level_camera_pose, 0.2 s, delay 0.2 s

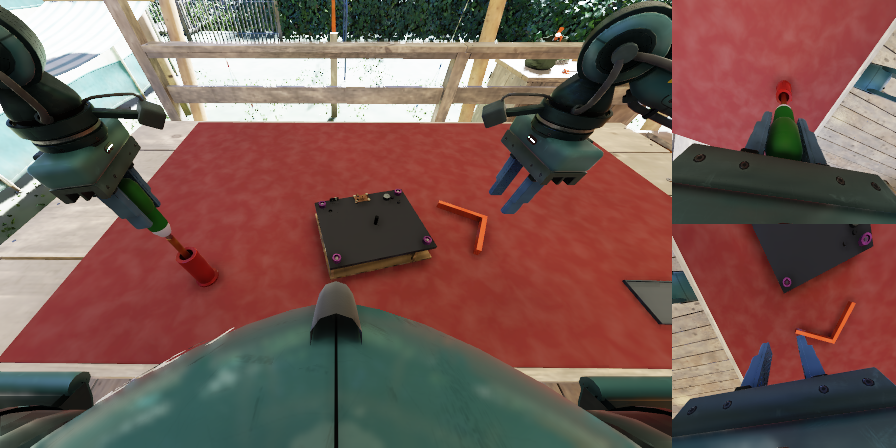R 290 266 283, 0 100 -1, 0 1 100, 36. L -299 256 242, 0 100 0, 21 0 -98, 34. Base. Head 0 50. Camera 483, 0 77 64, 100 0 0
R573566321500600499500501600036 L425564310500600500521500402034 B500500500 E500500

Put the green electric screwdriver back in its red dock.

R573566321499600500500500600036 L425577310500600500521500402001
